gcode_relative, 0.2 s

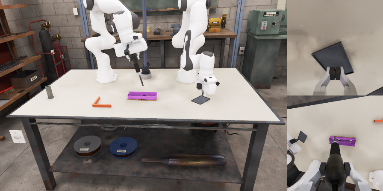R 510 -1 323, 1 24 -97, -7 -97 -24, 35. L 435 452 46, 1 -2 -100, 92 38 0, 2. Camera 1770 240 674, -89 -14 -43, -13 99 -5

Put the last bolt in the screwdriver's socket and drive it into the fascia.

T1 G91 G1 X0.0 Y0.0 Z0.0 A0.0 B0.0 C0.0 S0.3
T2 G91 G1 X12.7 Y-27.0 Z16.0 A-4.7 B-1.6 C-1.5 S0.0
